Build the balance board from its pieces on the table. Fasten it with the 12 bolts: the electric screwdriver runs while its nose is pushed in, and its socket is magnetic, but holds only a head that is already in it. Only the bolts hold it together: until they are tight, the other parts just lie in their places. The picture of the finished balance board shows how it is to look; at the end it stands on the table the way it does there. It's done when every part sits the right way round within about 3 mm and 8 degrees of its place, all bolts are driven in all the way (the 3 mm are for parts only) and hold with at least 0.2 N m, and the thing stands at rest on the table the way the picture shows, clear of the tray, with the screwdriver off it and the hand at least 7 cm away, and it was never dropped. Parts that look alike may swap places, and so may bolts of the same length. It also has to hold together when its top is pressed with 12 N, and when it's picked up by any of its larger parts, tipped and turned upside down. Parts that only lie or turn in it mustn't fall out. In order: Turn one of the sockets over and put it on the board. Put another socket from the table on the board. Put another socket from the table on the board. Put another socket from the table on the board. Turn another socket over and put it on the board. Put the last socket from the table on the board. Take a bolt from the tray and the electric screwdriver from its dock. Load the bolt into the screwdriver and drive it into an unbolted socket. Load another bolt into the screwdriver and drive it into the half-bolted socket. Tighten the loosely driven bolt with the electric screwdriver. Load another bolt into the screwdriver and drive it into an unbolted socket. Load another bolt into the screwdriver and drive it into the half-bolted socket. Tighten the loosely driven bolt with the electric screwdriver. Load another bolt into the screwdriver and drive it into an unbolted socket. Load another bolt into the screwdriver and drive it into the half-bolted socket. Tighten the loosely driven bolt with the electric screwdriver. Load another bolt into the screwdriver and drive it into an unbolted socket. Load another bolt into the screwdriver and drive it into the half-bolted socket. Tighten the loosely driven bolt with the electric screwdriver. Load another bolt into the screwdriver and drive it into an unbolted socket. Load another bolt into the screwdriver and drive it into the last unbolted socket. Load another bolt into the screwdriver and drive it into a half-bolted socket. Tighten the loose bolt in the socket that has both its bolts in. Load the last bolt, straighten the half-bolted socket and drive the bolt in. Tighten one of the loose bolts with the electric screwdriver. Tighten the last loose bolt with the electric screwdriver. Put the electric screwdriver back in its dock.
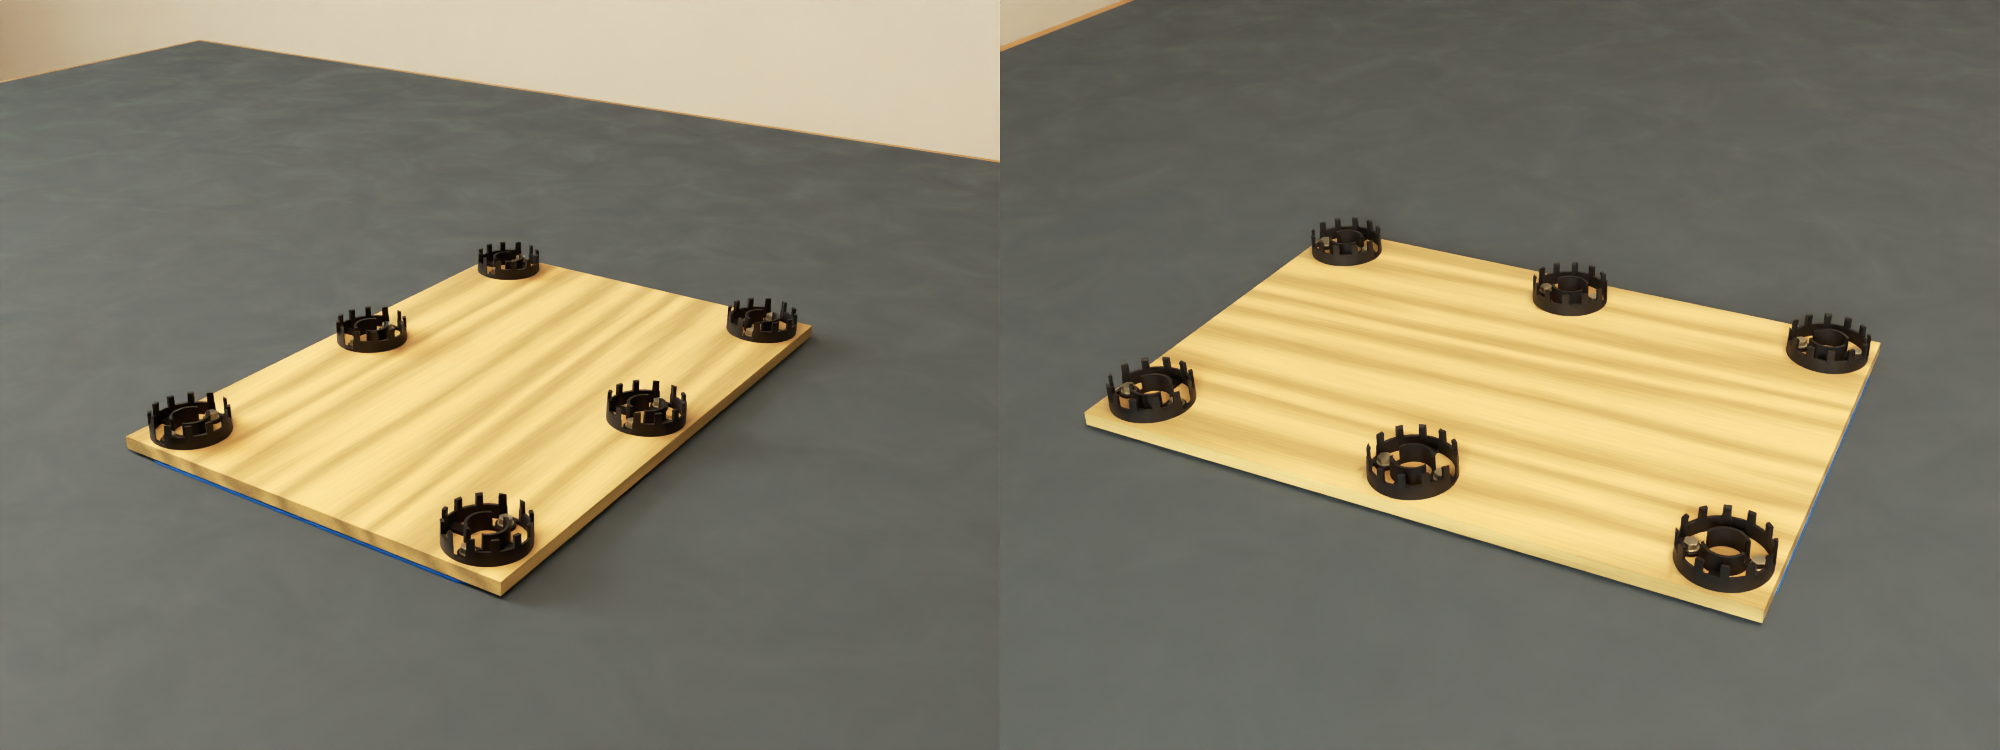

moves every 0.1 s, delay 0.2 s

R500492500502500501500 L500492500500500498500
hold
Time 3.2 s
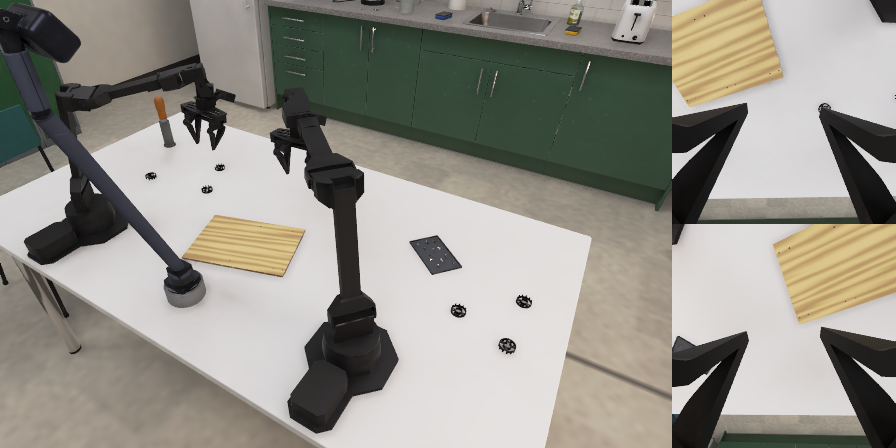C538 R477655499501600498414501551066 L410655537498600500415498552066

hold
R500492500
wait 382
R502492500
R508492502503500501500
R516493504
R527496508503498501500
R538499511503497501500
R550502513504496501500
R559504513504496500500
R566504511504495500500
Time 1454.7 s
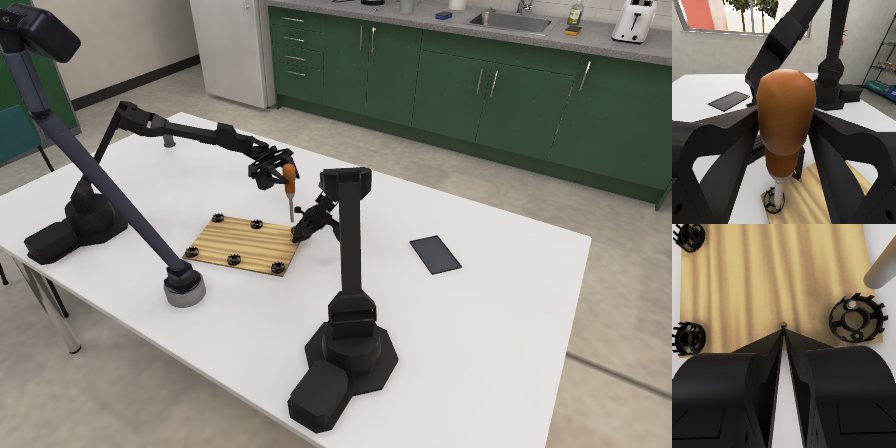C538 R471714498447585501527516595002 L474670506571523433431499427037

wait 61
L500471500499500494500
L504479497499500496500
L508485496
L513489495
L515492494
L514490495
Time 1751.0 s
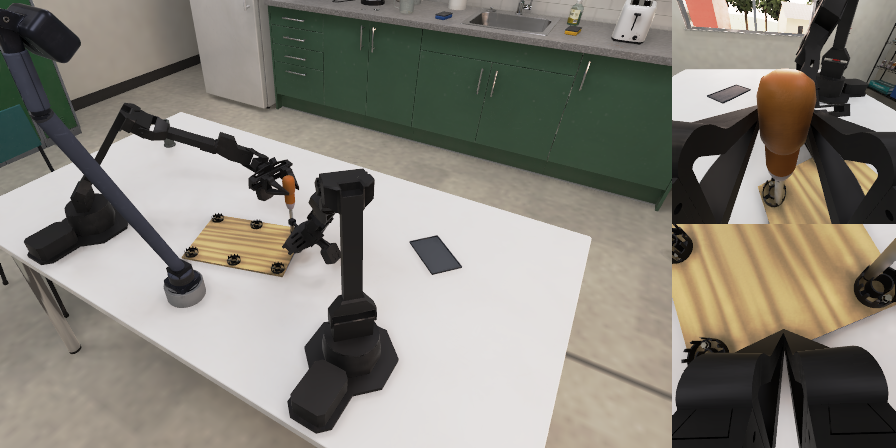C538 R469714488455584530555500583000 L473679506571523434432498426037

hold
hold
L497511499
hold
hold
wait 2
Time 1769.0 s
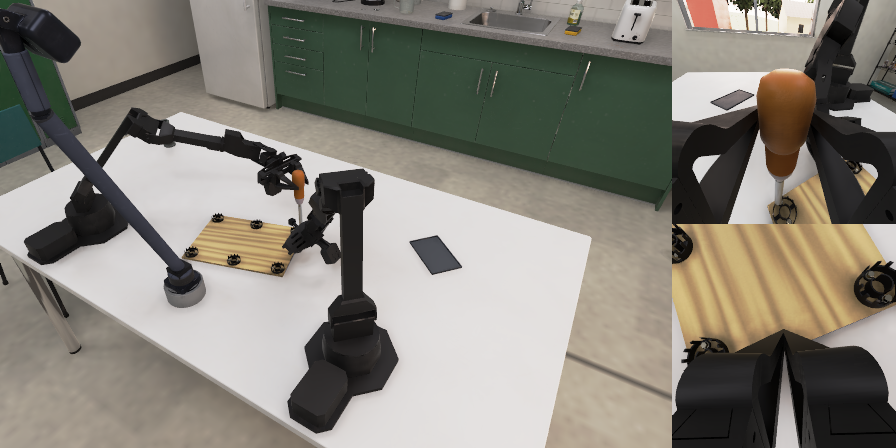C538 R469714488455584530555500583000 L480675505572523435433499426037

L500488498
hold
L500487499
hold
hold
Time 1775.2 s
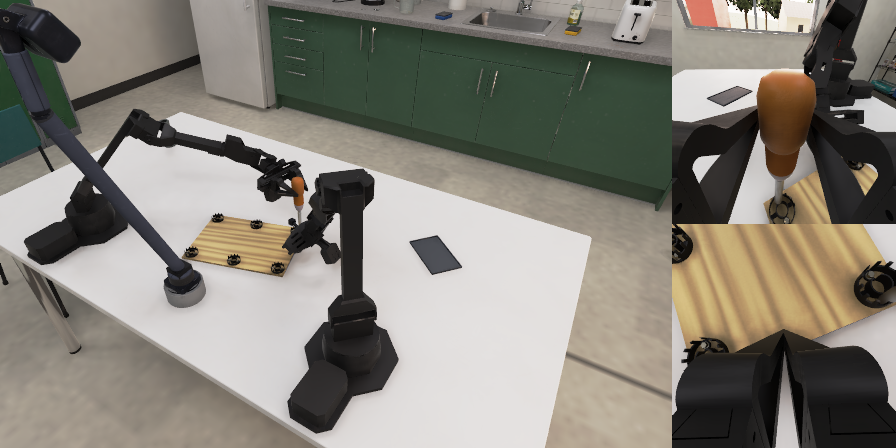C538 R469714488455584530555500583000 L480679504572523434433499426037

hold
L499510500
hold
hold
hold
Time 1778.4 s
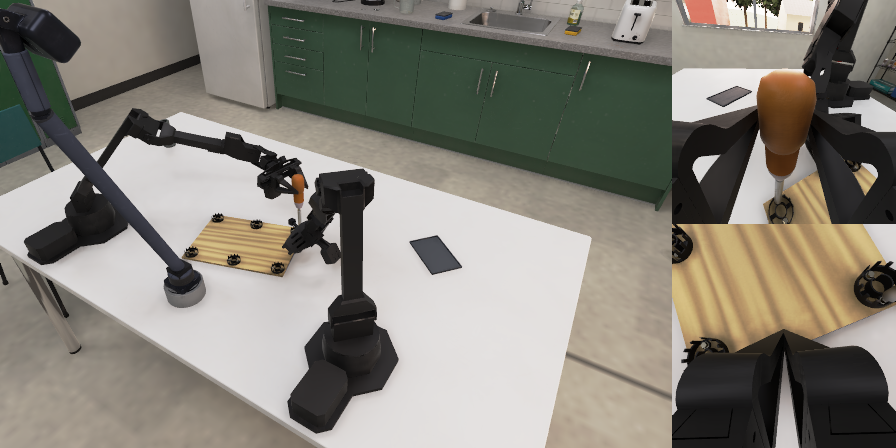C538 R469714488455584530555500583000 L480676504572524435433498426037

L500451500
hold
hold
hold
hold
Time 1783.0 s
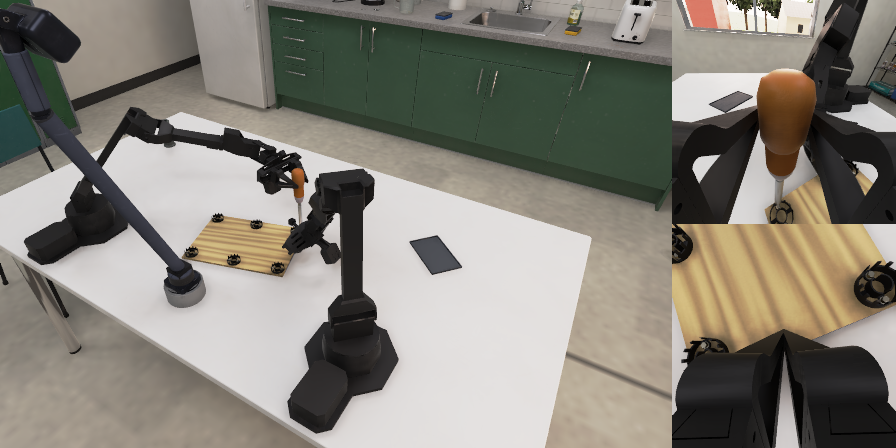C538 R469714488455584530555500583000 L481672504572523435433498426037

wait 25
R498499499
R500493501501499500500 L499456502500499492500
R502486504502500501500 L499453506
R503478505503500501500 L498450515499497492500
R504470507505500501514 L497449525499496493500
R506465508508497500506 L495449541499493494500
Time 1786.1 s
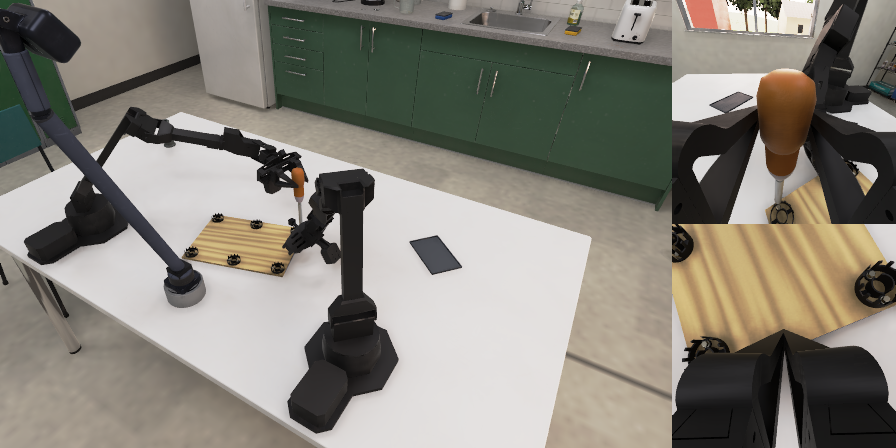C538 R469714488455584529555500584000 L481671504572523435433499426037

R507464508509493498508 L493452554499491495500
R508467508511488496500 L490454567500489494500
R508470507512485494504 L488455574500488494500
R507474507514482492500 L486455576500487494500
R507476508514481491504 L484454574501487494500
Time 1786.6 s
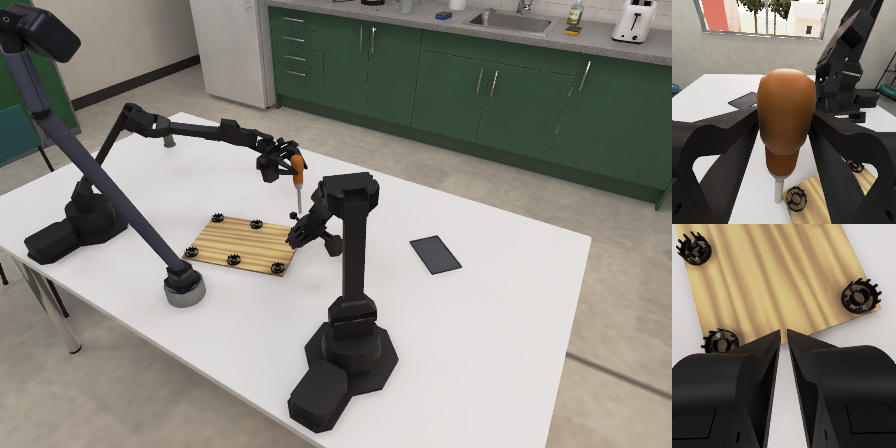C538 R471706488455584530549495587006 L480667518577523440439498421037

R507477509515480491500 L482454571501488494500
R507478509514480491503 L480454568501488494500
R508477510514481491500 L477456567501488494500
R507477509514481491503 L474457567501487495500
R508477509514480490500 L471458567501487495500
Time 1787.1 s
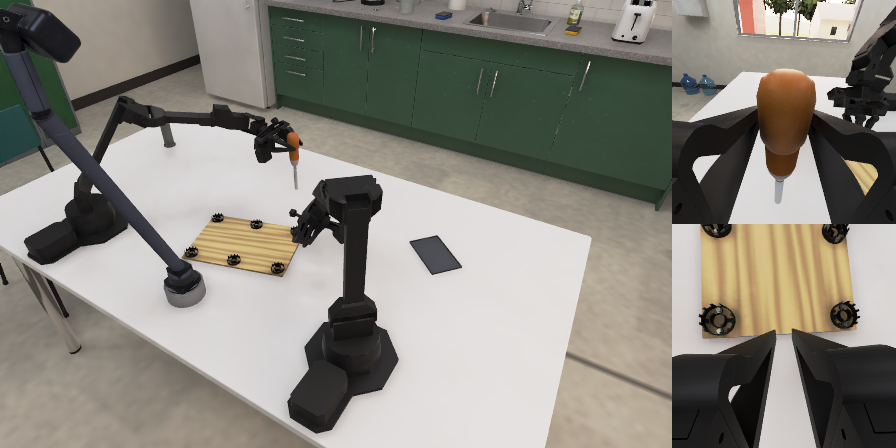C538 R474701488457585530522478595015 L475663547586523454453499412037

R510477509514480490504 L468459566501487495500
R511477509514480490500 L466460565502487494500
R511476508514481490503 L464461563502487494500
R511477507513481490500 L462461561502487494500
R510477507513481489503 L460460559502488494500
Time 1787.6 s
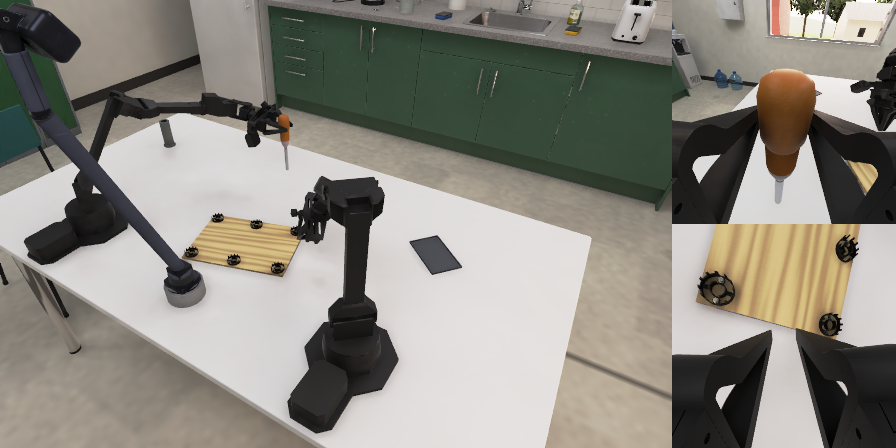C538 R477698488461587530491464593022 L466659573592523469469498405037

R511477507513481489500 L459459558503488495500
R512477507513481489503 L457459557503487495500
R513477508513480489500 L454458556503487495500
R513477508512481488504 L450457554503487495500
R514476508512481488500 L447457552503487495500
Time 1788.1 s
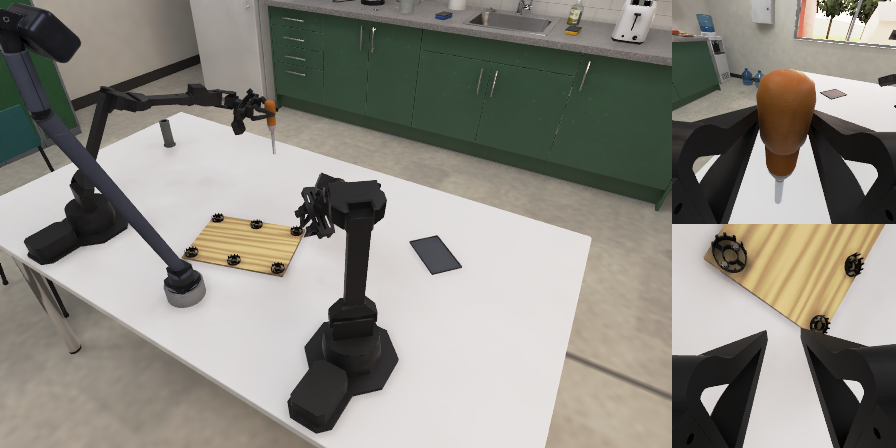C538 R481693488467589531458457580031 L451656600596523487487498401037

R513476507512481488503 L445458550503486495500
R514476507512481487500 L444460548504486496500
R514476507512481487503 L443462546504486496500
R515476506511481487500 L441463544504486496500
R516476506511481487503 L438462541504486496500
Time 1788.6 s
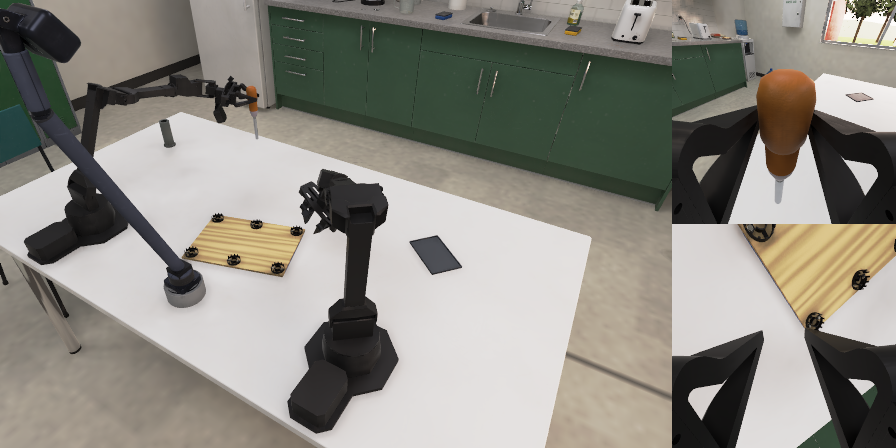C538 R486690489472591532434458562038 L434653620597523502503498400037

R516476506510481487500 L436461538504486496500
R516476506510481486504 L435460534504486496500
R517475506510481486500 L434461531504486497500
R518474506510482485503 L433463530504486497500
R519474506510482485500 L432465528504486497500
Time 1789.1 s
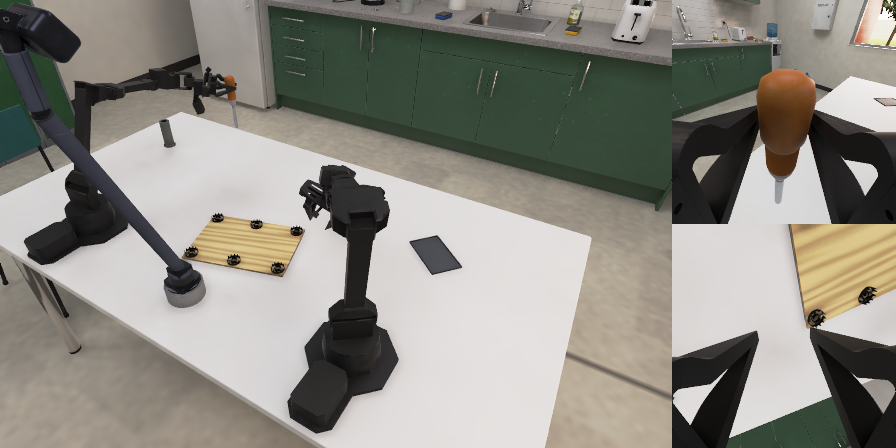C538 R491686489480592534413468537048 L411649638595523520521499402037

R519474506509482485503 L431467525504486497500
R519475506508482485500 L430467523504486498500
R519475505508483485500 L430466521504486498500
R518476505507485487500 L429466519504486498500
R516477505507487489500 L428467516505486498500
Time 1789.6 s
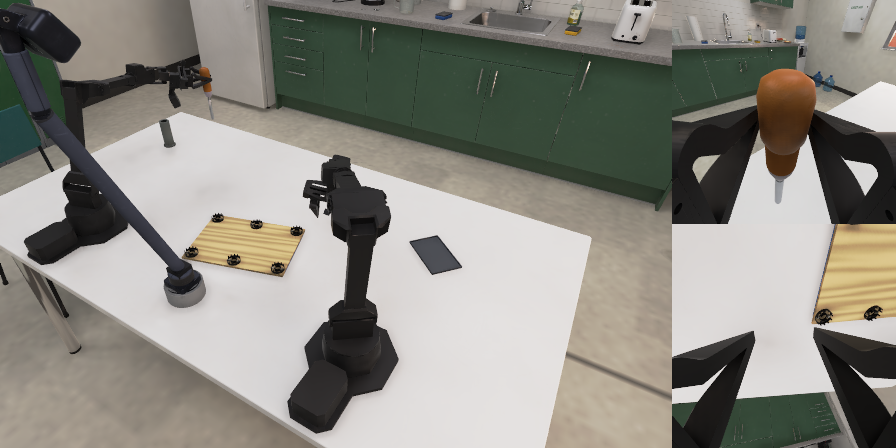C538 R498681489490593537402485510054 L385646651590523538539498408037

R513479505506490491500 L427467512505485498500
R510481504505493494505 L427466509505485498500
R506483504 L431467504505486499500
L437470500505487499500
R503485504505500499497 L447477497505489499500
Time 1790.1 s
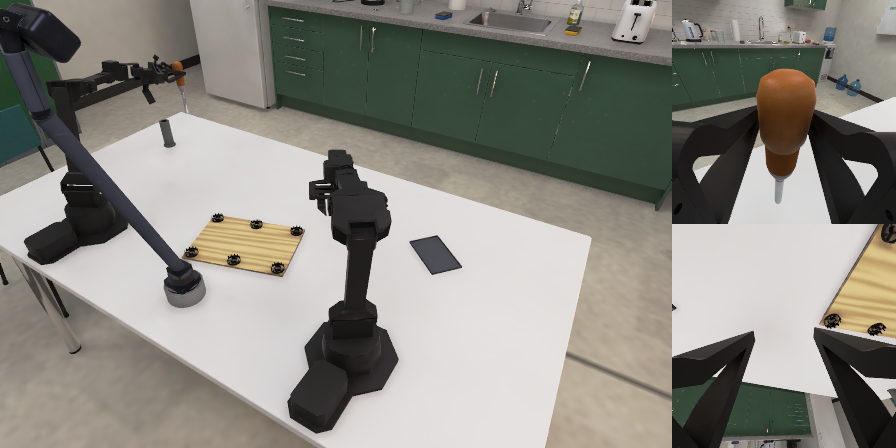C538 R503677489497592538400500492058 L358644659581523554556498417037

R502486504 L458483496505491499500
L471493496504494499500
L481501498503496499500
L490501497
L495498498503498499500
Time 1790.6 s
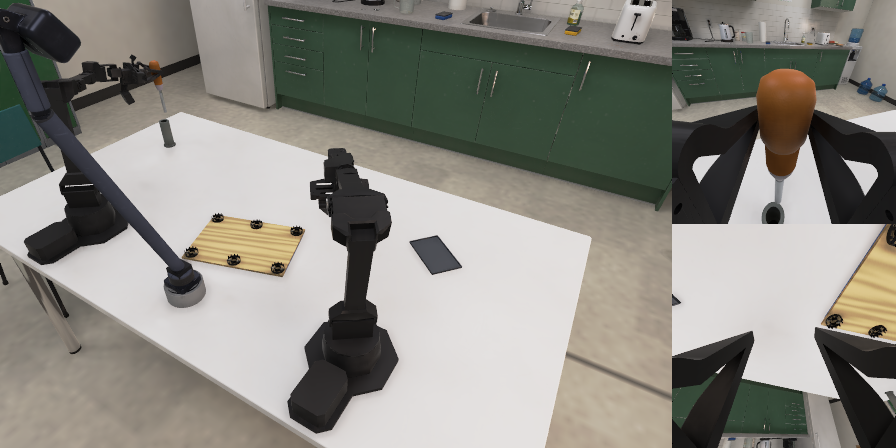C538 R504676489498592539400502490056 L336645661572524565567498426037

hold
L498490499
hold
hold
L499487499
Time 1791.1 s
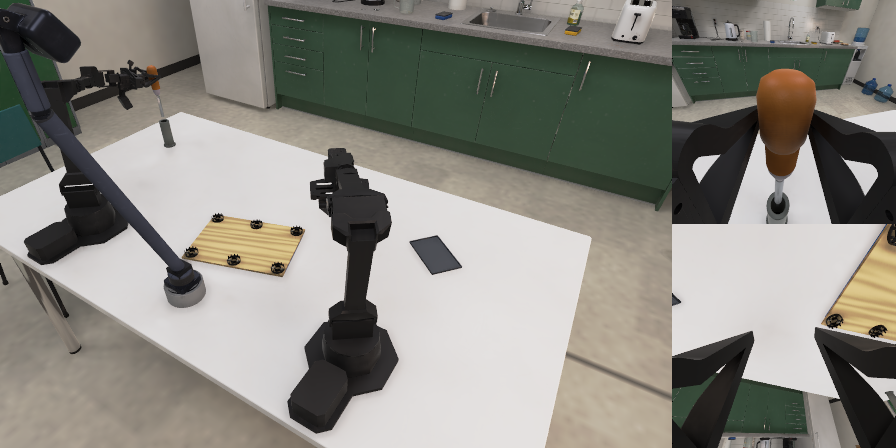C538 R504676489498592539400502490056 L335649661571524566569498427037

hold
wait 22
L499489499503500499500
L498495500
L498505500502500499500
L498516500
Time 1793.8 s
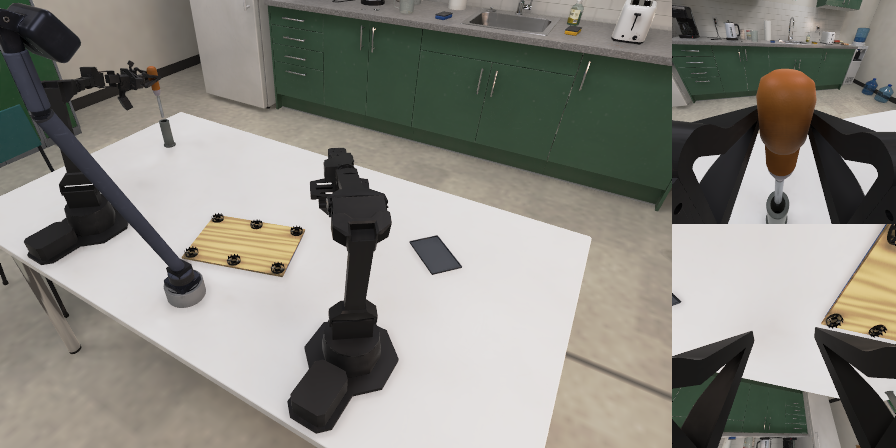C538 R504676489498592539400502490056 L335649661571524566569498427037

L498526499501500499500
L499534498501501498500
L498537498
L498537499502501498500
L498530499
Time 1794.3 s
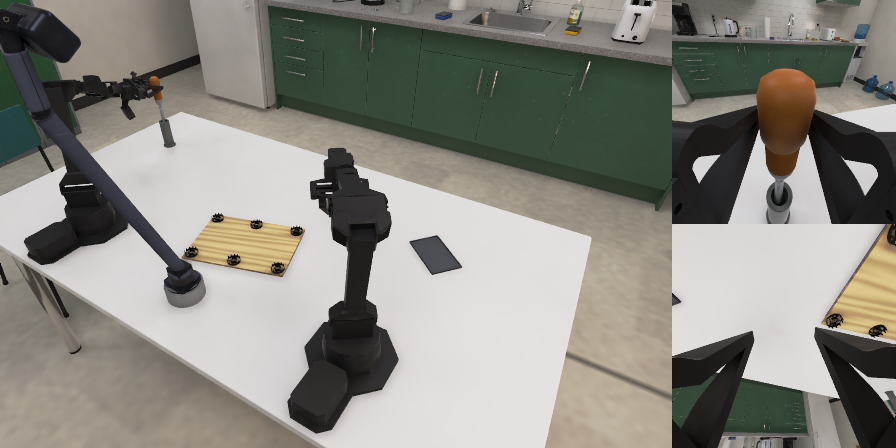C538 R504676489498592539400502490056 L335663660572525565567498426037

L499521499
L499513499
L499507500
L499504500
L499502500502500499500
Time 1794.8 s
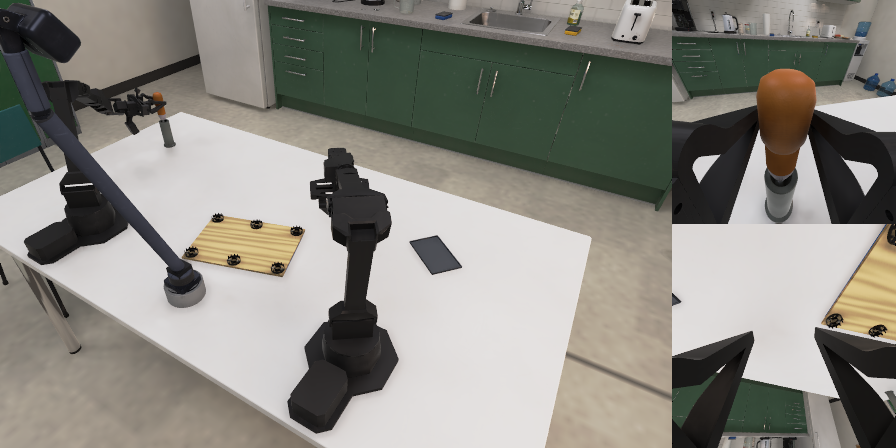C538 R504676489498592539400502490056 L335676659573525564567498425037

L499499501
L499497502
L498496502
hold
hold
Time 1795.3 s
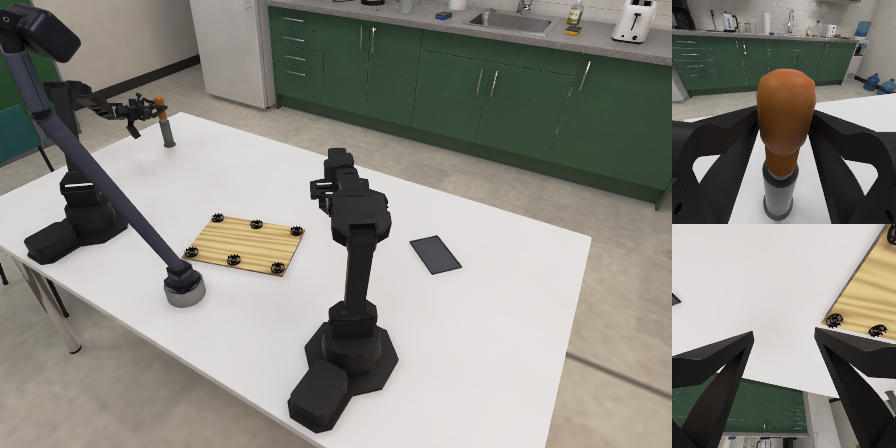C538 R504676489498592539400502490056 L335679659573525564566498425037

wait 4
L497493502502499499514
L497493502502499499503
L497493502502499499527
hold
hold
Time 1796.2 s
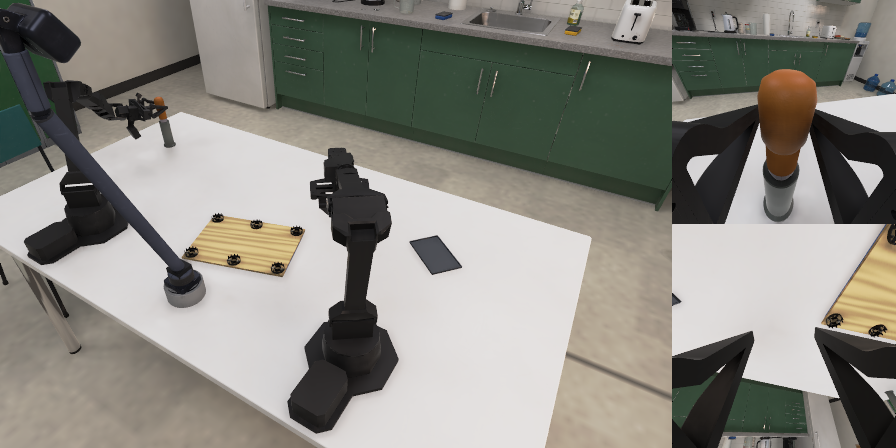C538 R504676489498592539400502490056 L335679659573524564566498425040

hold
hold
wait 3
L497492500502500500460
L496487498503500500460
L494483496504500501460
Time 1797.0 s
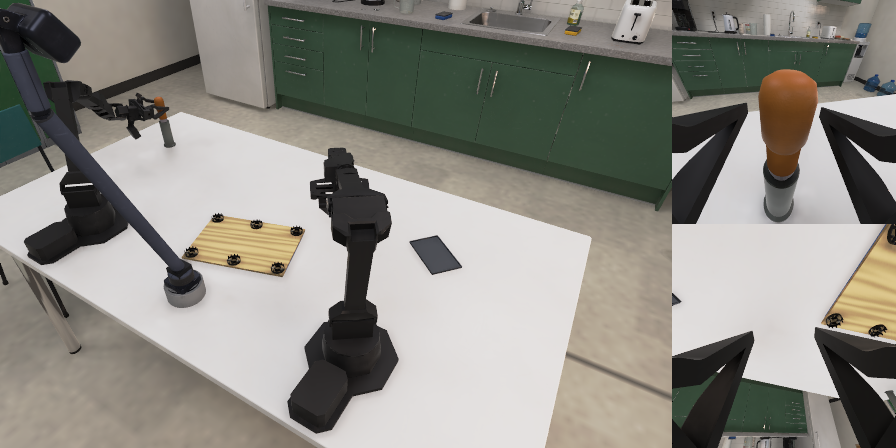C538 R504676489498592539400502490056 L335679659573524564567498425066

L489482492504500501460
L485480488504500501478
L480479484
L475479481503500500503
L471479480
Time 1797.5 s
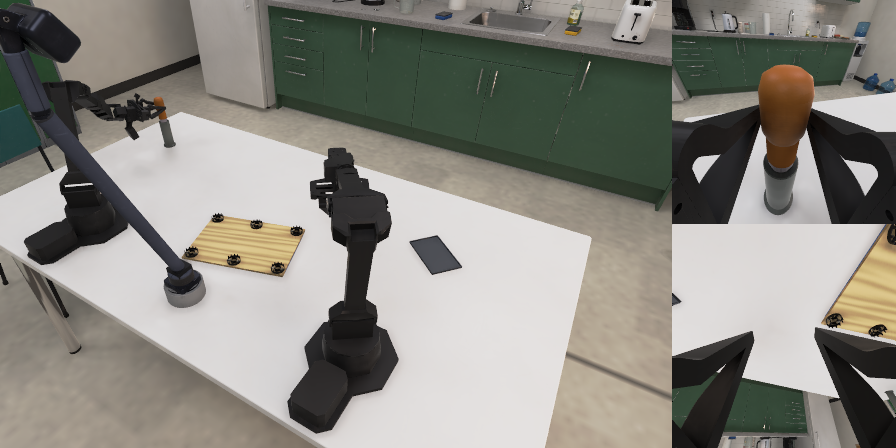C538 R504676489498592539400502490056 L333679657573524563566498425037

L474480480503499500513
L480481479
L482482479503500500514
L482483481
L483484484503500501505
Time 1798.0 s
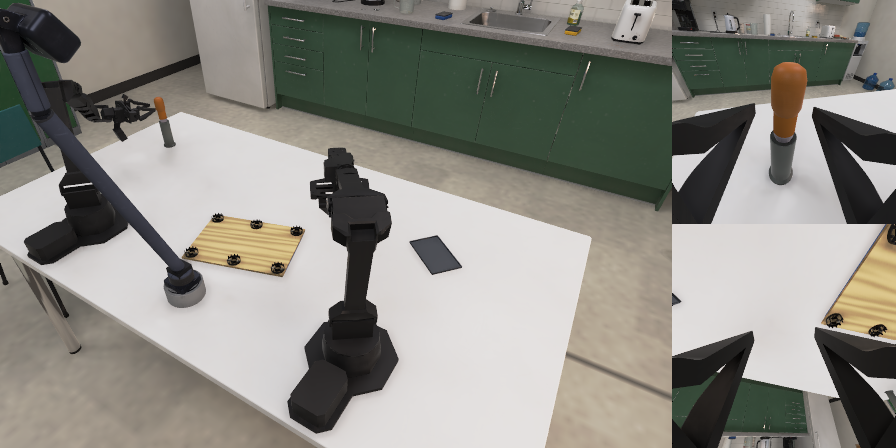C538 R504676489498592539400502490056 L324677650573525564566497425057

L486485488
L490486491
hold
hold
hold
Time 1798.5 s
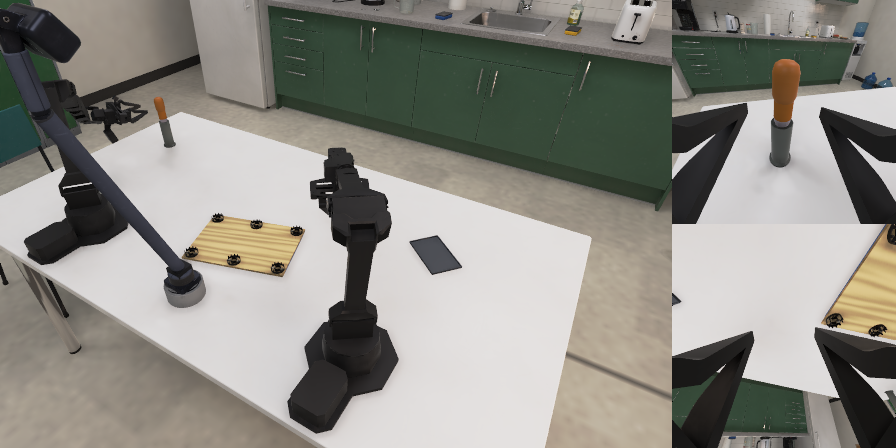C538 R504676489498592539400502490056 L319677645573525563566497425066

hold
hold
hold
hold
hold
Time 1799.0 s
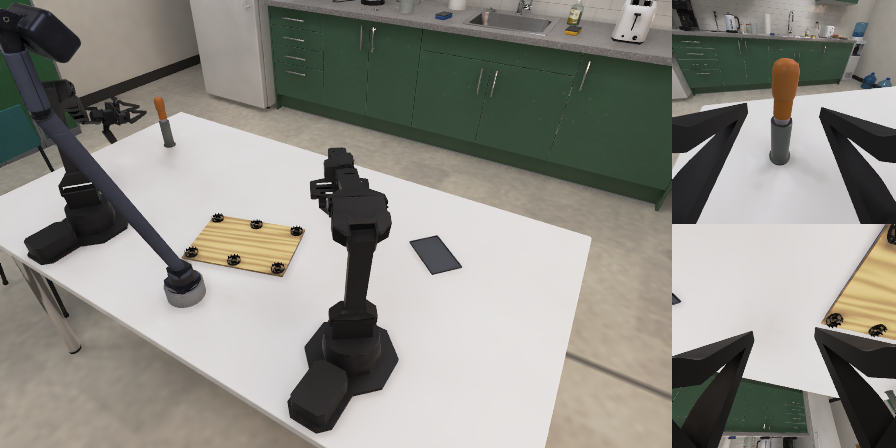C538 R504676489498592539400502490056 L318677645573525563566497425066

hold
hold
hold
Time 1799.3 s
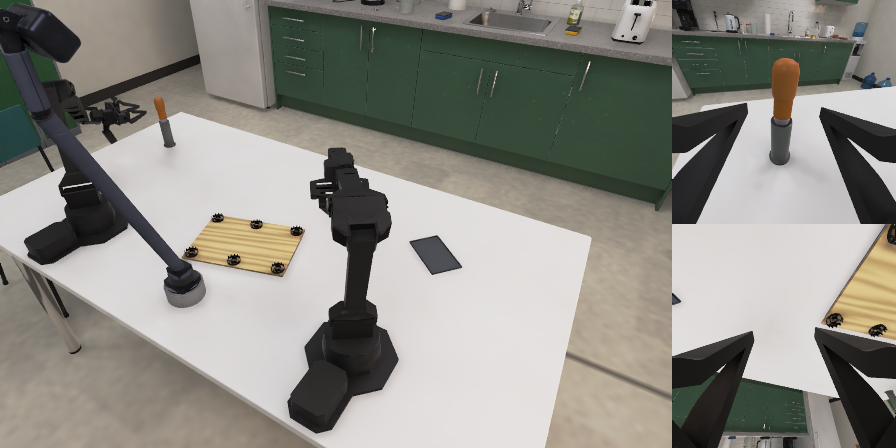C538 R504676489498592539400502490056 L318677645573525563566497425066

hold
hold
hold
hold
hold
hold
hold
hold
hold
hold
hold
hold
hold
hold
hold
hold
hold
hold
hold
hold
hold
hold
hold
hold
hold
hold
hold
hold
hold
hold
hold
hold
hold
hold
hold
hold
hold
hold
hold
hold
hold
hold
hold
hold
hold
hold
hold
hold
hold
hold
hold
hold
hold
hold
hold
hold
hold
hold
hold
hold
hold
hold
hold
hold
hold
hold
hold
hold
hold
hold
hold
hold
hold
hold
hold
hold
hold
hold
hold
hold
hold
hold
hold
hold
hold
hold
hold
hold
hold
hold
hold
hold
hold
hold
hold
hold
hold
hold
hold
hold
hold
hold
hold
hold
hold
hold
hold
hold
hold
hold
hold
hold
hold
hold
hold
hold
hold
R500491503
done
